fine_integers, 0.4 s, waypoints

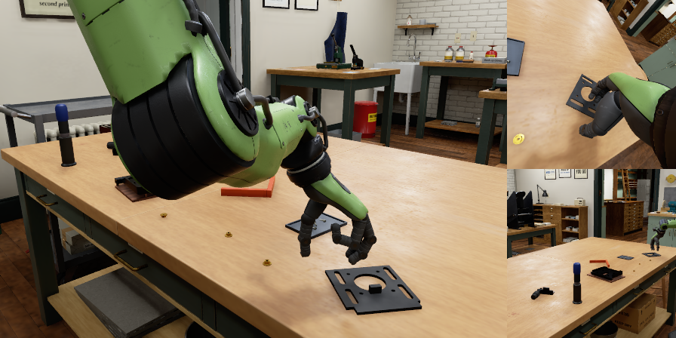R 362 -381 67, -5 14 -99, 42 -89 -15, 60, tips 15 9 124, 23 84 125, 6 84 125, -10 41 66. Base. Camera -250 -493 389, 89 35 -29, 36 -93 -1
36165,-38092,6715,-29217,-6555,242,5995,1508,940,12426,2329,8436,12526,636,8434,12510,-995,4051,6609,0,0,0

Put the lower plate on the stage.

35796,-42168,7081,-30064,-20,215,6033,1516,937,12427,2327,8455,12527,639,8452,12513,-994,4051,6620,7,0,-4
